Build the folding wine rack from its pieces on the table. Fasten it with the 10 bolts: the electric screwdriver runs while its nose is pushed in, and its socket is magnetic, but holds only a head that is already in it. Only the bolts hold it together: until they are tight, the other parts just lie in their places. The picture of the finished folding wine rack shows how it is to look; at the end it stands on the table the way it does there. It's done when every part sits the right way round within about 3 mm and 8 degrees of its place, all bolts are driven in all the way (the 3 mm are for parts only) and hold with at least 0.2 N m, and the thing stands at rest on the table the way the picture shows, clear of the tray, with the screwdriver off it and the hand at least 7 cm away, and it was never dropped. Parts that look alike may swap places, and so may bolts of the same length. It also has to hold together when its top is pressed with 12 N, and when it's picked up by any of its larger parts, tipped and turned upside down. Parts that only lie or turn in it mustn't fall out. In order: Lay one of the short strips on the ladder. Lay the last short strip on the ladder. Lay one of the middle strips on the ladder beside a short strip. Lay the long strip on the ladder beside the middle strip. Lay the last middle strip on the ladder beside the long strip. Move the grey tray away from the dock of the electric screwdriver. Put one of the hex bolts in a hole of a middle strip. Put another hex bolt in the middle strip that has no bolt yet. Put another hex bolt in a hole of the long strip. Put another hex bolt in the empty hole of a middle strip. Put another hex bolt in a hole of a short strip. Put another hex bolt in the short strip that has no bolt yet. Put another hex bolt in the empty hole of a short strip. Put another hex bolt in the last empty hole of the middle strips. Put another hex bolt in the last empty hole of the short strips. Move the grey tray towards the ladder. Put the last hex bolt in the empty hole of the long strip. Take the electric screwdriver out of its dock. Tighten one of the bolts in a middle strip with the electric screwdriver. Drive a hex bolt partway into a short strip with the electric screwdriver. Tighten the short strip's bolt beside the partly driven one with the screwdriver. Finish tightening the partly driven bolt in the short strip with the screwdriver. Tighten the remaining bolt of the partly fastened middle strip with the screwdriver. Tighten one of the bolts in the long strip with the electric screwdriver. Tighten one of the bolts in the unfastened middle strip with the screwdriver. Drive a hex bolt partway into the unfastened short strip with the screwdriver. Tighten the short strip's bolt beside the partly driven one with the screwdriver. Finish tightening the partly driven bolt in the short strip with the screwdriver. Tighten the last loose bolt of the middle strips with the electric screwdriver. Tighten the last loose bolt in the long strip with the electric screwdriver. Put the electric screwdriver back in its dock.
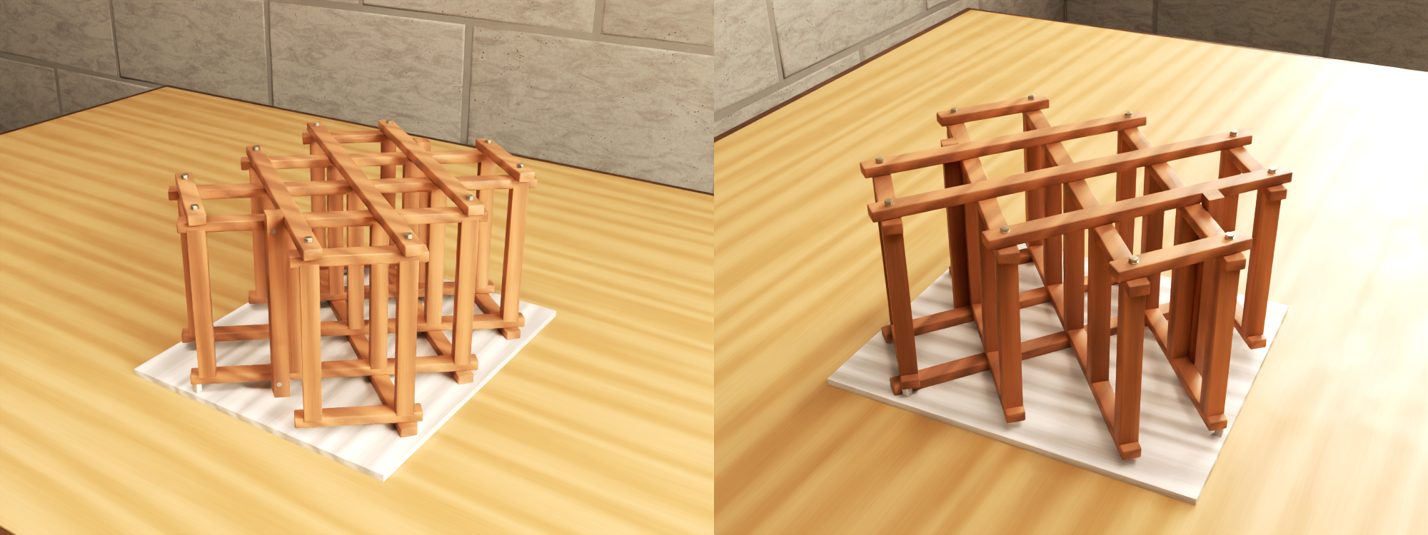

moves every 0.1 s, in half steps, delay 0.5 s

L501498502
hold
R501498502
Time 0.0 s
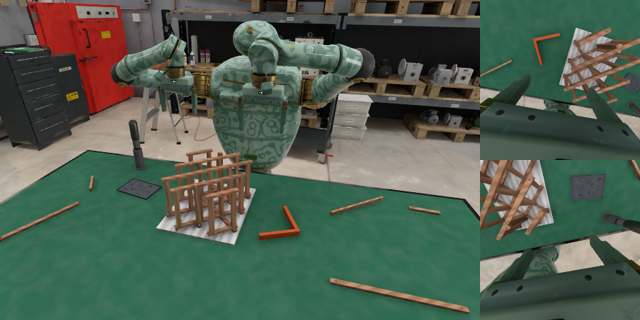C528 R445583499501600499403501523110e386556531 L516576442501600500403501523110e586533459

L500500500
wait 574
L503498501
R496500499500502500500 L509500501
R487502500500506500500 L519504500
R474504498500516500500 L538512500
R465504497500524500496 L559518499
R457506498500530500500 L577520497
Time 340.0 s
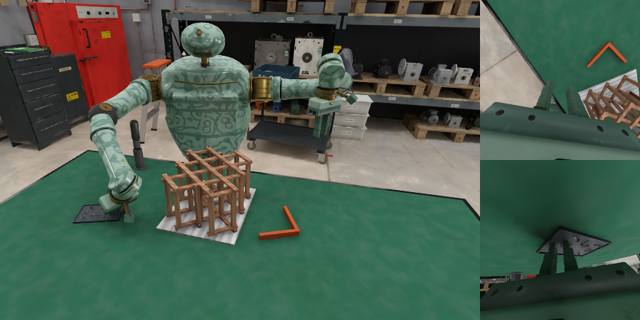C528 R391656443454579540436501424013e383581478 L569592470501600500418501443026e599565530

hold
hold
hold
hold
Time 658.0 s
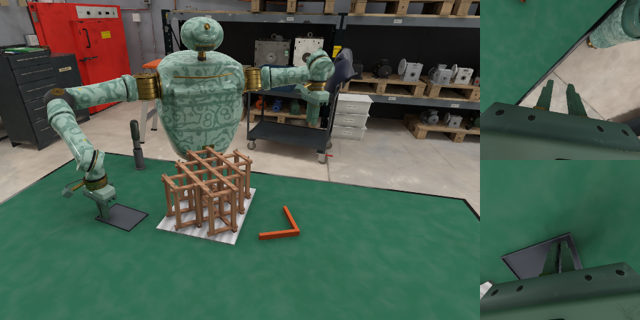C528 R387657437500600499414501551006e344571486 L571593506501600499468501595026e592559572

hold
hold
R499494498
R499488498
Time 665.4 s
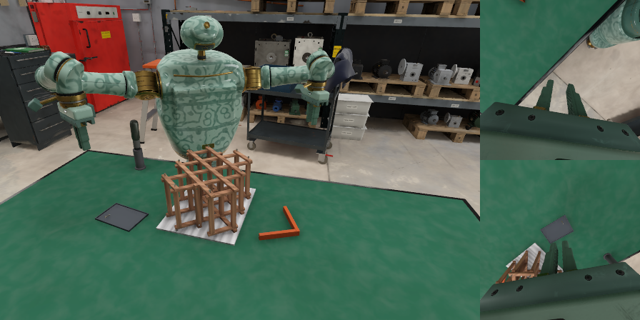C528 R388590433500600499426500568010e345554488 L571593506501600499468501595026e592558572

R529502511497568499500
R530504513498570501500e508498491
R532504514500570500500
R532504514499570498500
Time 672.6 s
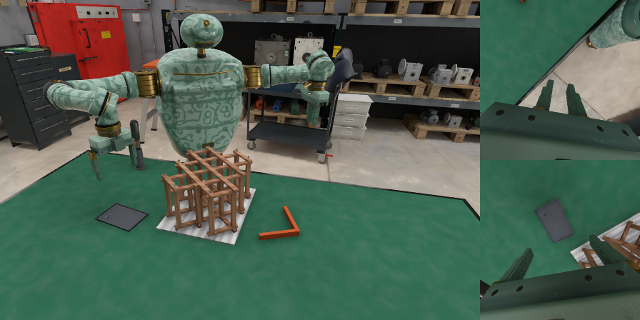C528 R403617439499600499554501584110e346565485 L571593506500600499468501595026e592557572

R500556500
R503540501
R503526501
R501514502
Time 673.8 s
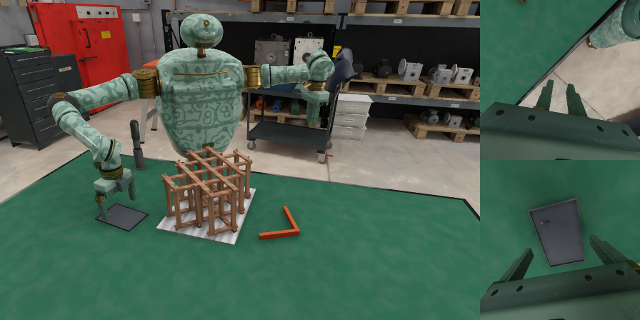C528 R400649438499600499540501592110e348574484 L571593506501600499468501595026e592557572

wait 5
R500502500
R501506502
R501514502
R501520502
R503524501
R503522501
R500518500
R498514501
R498510501
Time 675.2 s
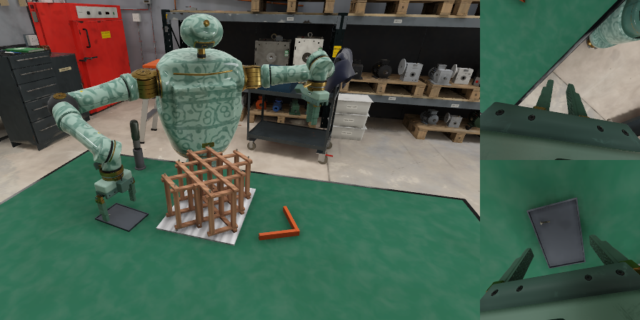C528 R400651438499600499540501592110e348575484 L571593506501600499468501595026e592557572

R498508501
R498506501
R501504502
hold
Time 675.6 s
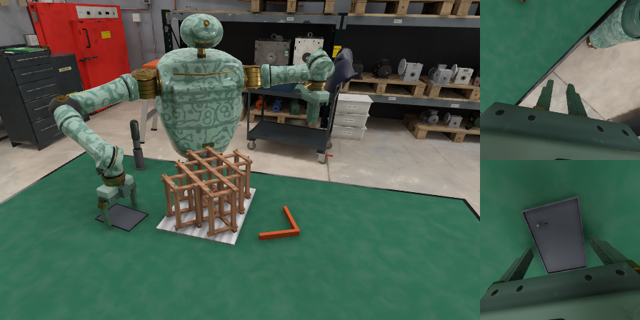C528 R401655438499600499540501592110e349577483 L571593506501600499468501595026e592557572

hold
R500498500502498499460
R500498500502498499460
R500500500500500500460
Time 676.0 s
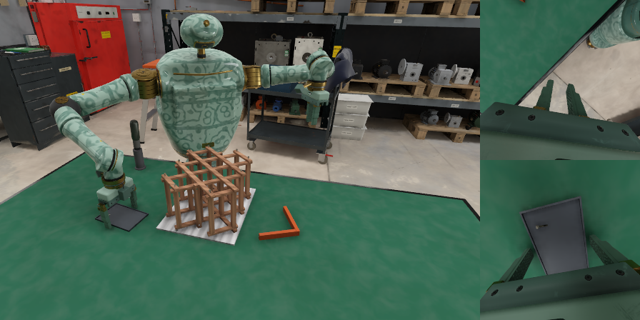C528 R400657438499600499540501592110e349578483 L571593506501600499468501595026e592557572

R500500500500500500490
R500500500500500500490
R500500500500500500490
hold
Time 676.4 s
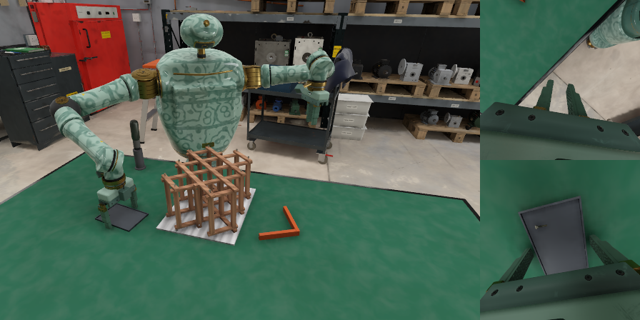C528 R401658438499600499540501592108e349578483 L571593506501600499468501595026e592557572

hold
hold
hold
hold
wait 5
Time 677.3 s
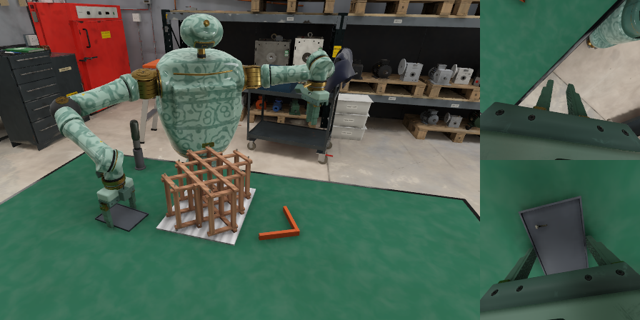C528 R401658438499600500539501592096e349578483 L571593506501600499468501595026e592557572

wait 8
R498492501
R498482501
R497468497499504498500
R497460492497510499500
R494460489498520501500e497482499
R495474485500526500500
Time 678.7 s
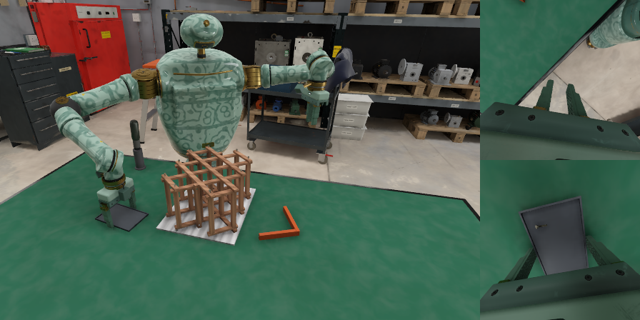C528 R401658438499600500539501592096e349578483 L571593506501600499468501595026e592557572

R494488481500530500500
R495494479500532500500
R495494480498532501500
R495494480498532501500
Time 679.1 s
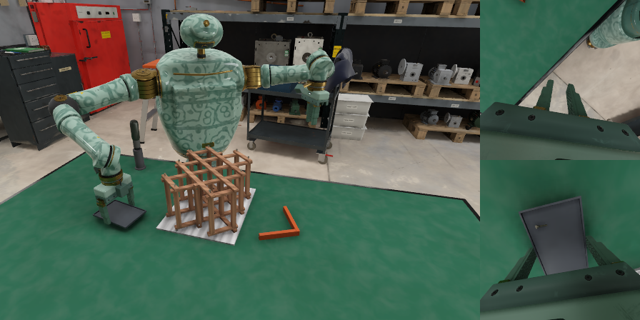C528 R399652436499600499547501588095e348575483 L571593506501600499468501595026e592557572

R496498482500530500500
R497500486500528500500
R497508492498520501500
R497518499
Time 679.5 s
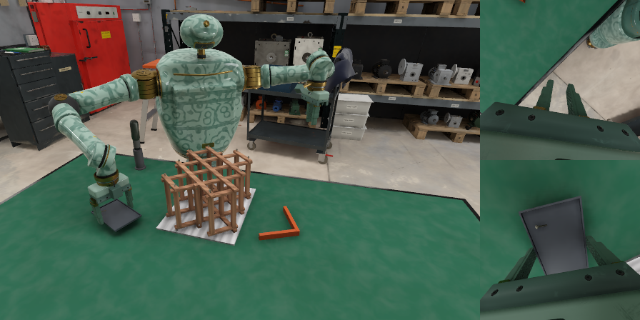C528 R398651432500600500564500577095e349575482 L571593506501600499468501595026e592557572

R501522502500502500500
R503516501
R502504499
hold
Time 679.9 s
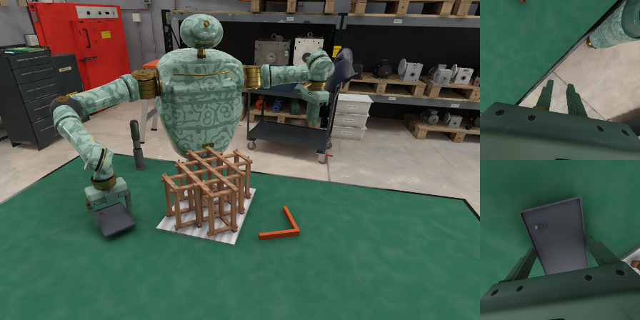C528 R398653428499600499580501560095e351577481 L571593506501600500468501595026e592557572

R499494503
hold
hold
R501500502500500500514
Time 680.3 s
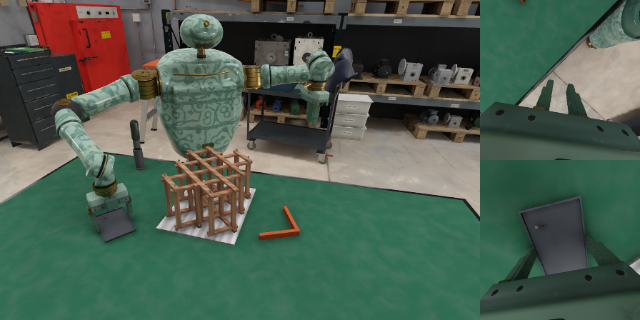C528 R398658428499600500580501560096e352578480 L571593506501600500468501595026e592557572

hold
R499500503
hold
hold
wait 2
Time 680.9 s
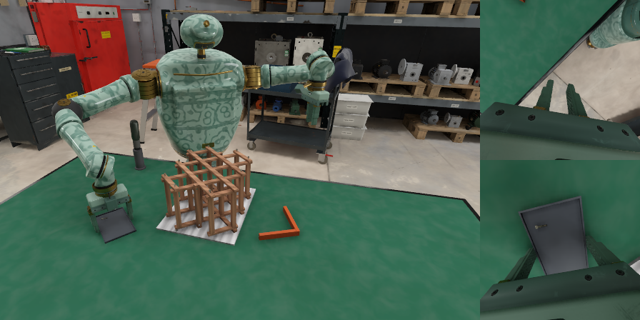C528 R398658428499600500580501559106e353579480 L571593506501600499468501595026e592557572

hold
hold
hold
hold
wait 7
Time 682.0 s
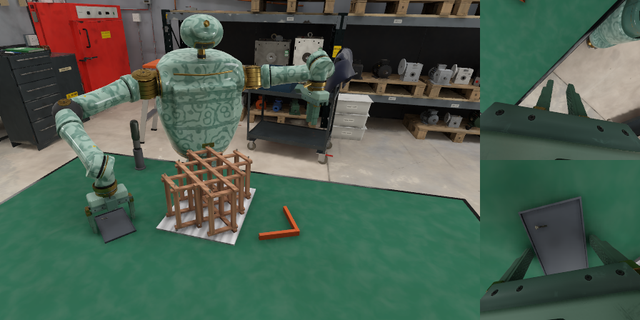C528 R398658429499600500580501560109e352579480 L571593506501600499468501595026e592557572

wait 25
R500498500
R500488500
R500476500
R497462499499496498500
R494450500501490496500
R490460501503482491500
R485480501504472488497
R484496501503468484507
R482498504502468482490
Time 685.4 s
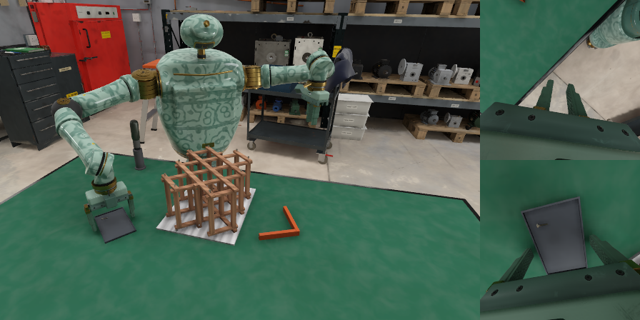C528 R398654428499600500580501560109e352578480 L571593506501600499468501595026e592557572

R482496504502468482479
R482496502501468483466
R484498501501468483500
R485498505498468482478
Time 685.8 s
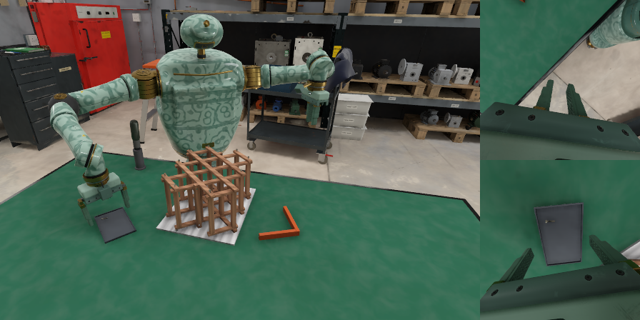C528 R395648428507600502569494572106e349575483 L571593506501600499468501595026e592557572

R485498505498468482500
R483496506497468480479
R485496505495468480500
R485498505495468480492
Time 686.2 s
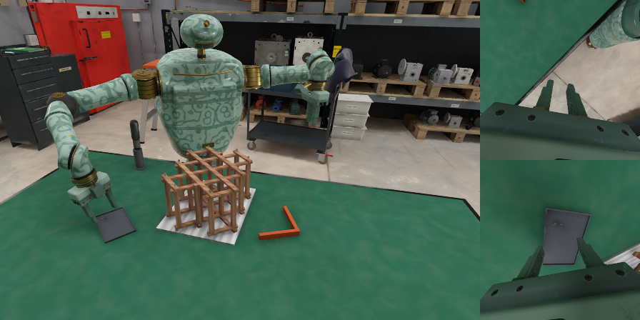C528 R391647429520598507545484588064e346575486 L571593506500600499468501595026e592557572

R485498505494468481500
R482498504493470479500
R482498504493470479500
R484498503490470478500
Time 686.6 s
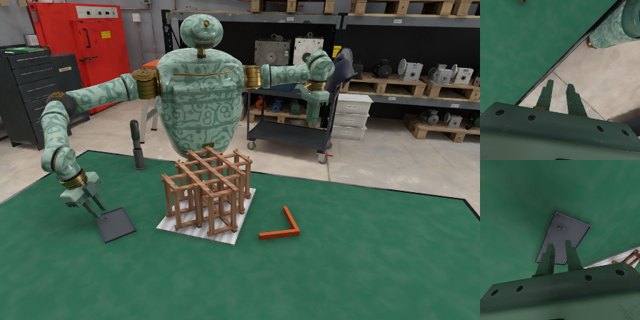C528 R388647430530595511524482595021e344575487 L571593506500600499468501595026e592557572

R486498503490472478500
R484498503491472480500
R486500503491474480500
R489504504490478482500
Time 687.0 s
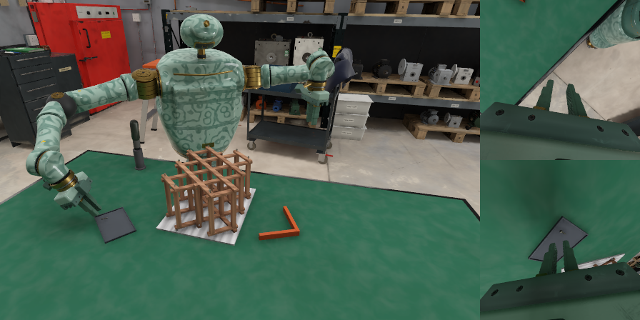C528 R385647431541590515499485599013e343575489 L571593506500600499468501595026e592557572

R494510506491482486500
R499516504495488491500
R504518505499494496500
R506516504
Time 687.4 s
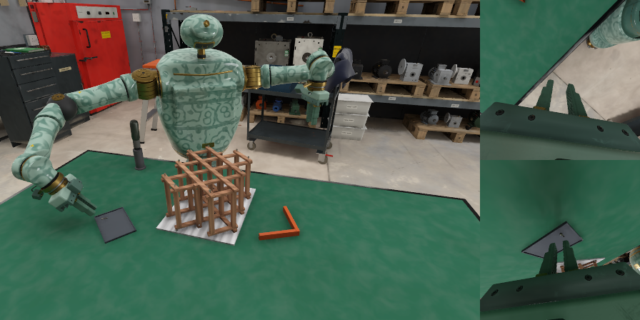C528 R382646431552584518476494597013e344577489 L571593506501600499468501595026e592557572

R505510503
hold
hold
hold
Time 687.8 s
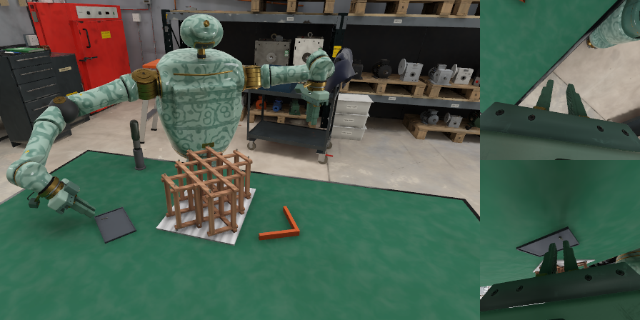C528 R381650432557580521464501593013e345579487 L571593506501600499468501595026e592557572

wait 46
R503500503499498498500
R508502504499494498500
R515504506500488500500
R517506507501486502500
R515508508500484500500
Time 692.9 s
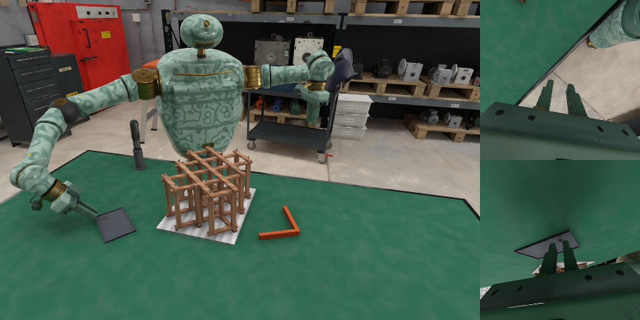C528 R382651432557580521464501593013e345580487 L571593506501600499468501595026e592557572

R511508507500484500500
R508510506500488500500e513498487
R506510504500494500500
R503508503
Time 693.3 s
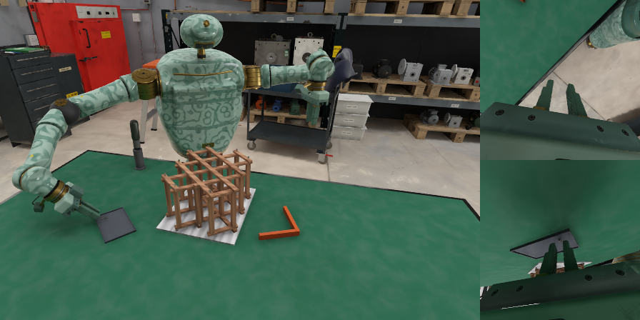C528 R384652433556579524459501591013e346580486 L571593506501600499468501595026e592557572

R503506503
R503506501
R500506500
R498504501
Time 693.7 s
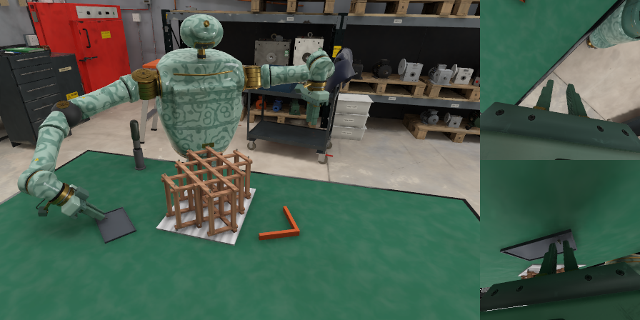C528 R386654434553579530450501587013e349581483 L571593506501600499468501595026e592557572

R498504501
R498506501500500500487
hold
hold
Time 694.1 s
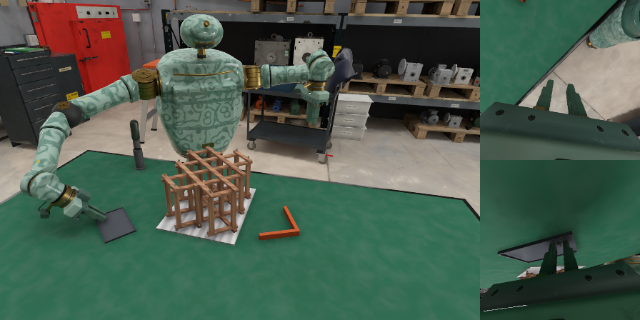C528 R387656434553579530450501587013e350582483 L571593506501600499468501595026e592557572

hold
hold
hold
hold
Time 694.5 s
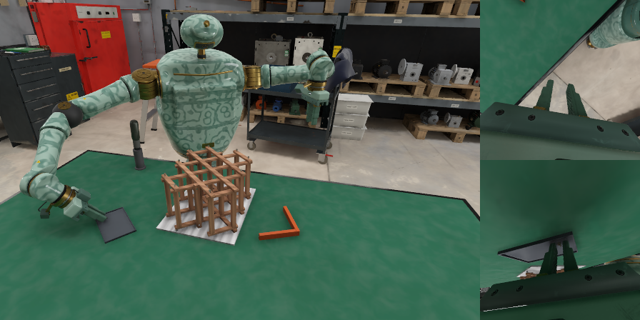C528 R386656435553579530450501587006e350582483 L571593506500600499468501595026e592557572

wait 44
R500504500
R500494500
R502480499
R502452499
R506428498
R512412492498498501500
R521404482496498499500
R528406476494496500500
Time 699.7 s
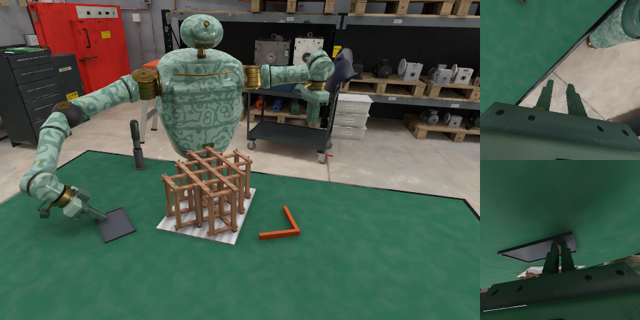C528 R387655434553579530450501587006e350582483 L571593506501600499468501595026e592557572

R535408473489494499500
R545414472485494499500
R553418469481492500500
R563424468477490501500
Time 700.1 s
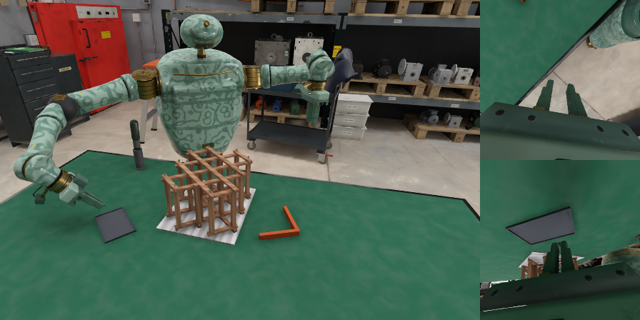C528 R389639433553580529449502586006e347576485 L571593506501600499468501595026e592557572

R573430465475490502500
R576436462471490501500
R575444460469488502500
R576452462470486504500
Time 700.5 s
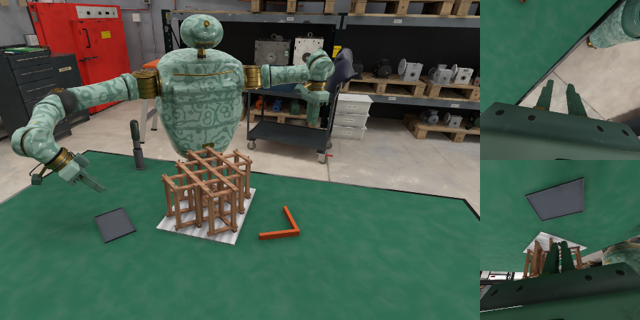C528 R397620427552582523446510584006e348571483 L571593506501600499468501595026e592557572

R574462464468486506500
R574470469468486506500
R573474473468486506500
R575476477467484509500
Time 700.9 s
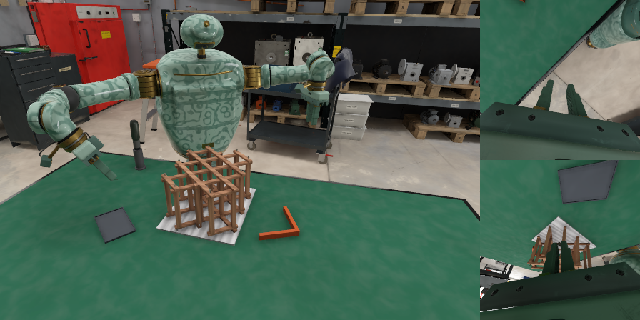C528 R412605419549587511439525575006e353566478 L571593506501600499468501595026e592557572

R574478481468484511500
R576482487468486511500
R580484492468486513500e543480483
R578486495469484515500
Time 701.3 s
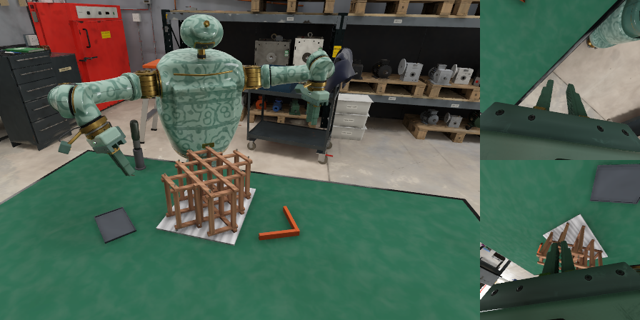C528 R430597411544590494429539559006e364562471 L571593506501600499468501595026e592557572

R575488498471484514500
R570492502471484514500
R567496505470484517500
R568496509470486518500
